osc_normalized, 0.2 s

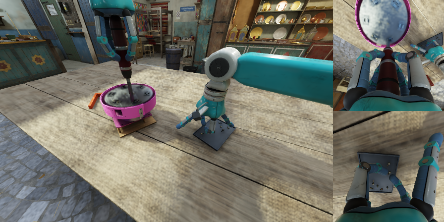R 457 -88 33, 1 0 -100, 99 16 1, 9, tips 0 -11 111, 93 0 111, 0 12 111, -94 0 111. L 453 156 262, -3 -1 -100, 89 -45 -2, 23, tips 0 18 122, 20 0 122, 0 -18 122, -16 0 123. Base. Head 7 37. Camera 163 11 316, 80 10 -60, 13 -99 0

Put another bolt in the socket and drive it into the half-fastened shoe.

[-0.002, 0.011, -0.058, 0.000, 0.000, -0.060, 0.85, 0.000, 0.000, 0.000, 0.000, 0.000, 0.000, 0.000, 0.000, 0.000, 0.000, 0.000, 0.000, 0.000, 0.001, -0.006, 0.000, 0.000, 0.000, 0.88, 0.000, 0.000, 0.000, 0.000, 0.000, 0.000, 0.000, -0.006, 0.000, 0.000, 0.000, 0.000, 0.000, 0.000, 0.000, 0.000, 0.000]
